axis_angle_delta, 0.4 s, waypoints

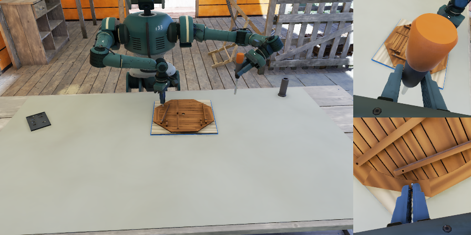R 324 67 50, 0 0 -100, 93 -38 0, 5. L 406 442 247, 13 -79 -60, -99 -17 1, 29. Base. Camera 1610 95 793, -83 3 -55, 5 100 -1

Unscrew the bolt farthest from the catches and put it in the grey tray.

right position: 0.0 0.0 0.4; gripper: 0.0
left position: 0.0 0.0 0.1; rotation: -0.92 -0.39 0.00 0.1; gripper: 0.0
base: 0.0 0.0 0.0
